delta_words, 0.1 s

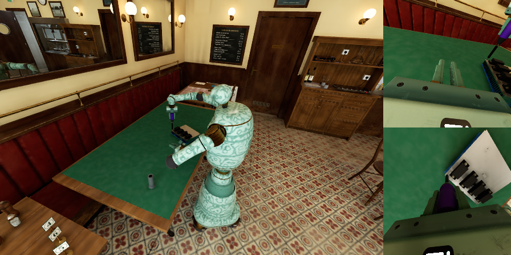R -171 792 1497, 0 100 0, 99 0 14, 37. L -140 873 1130, -79 15 60, 60 0 80, 15. Base. Camera 996, 2 52 86, 100 -4 0

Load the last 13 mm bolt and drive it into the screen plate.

R down 2 away 1 tipaway 0 close 9 L right 0 B500500500
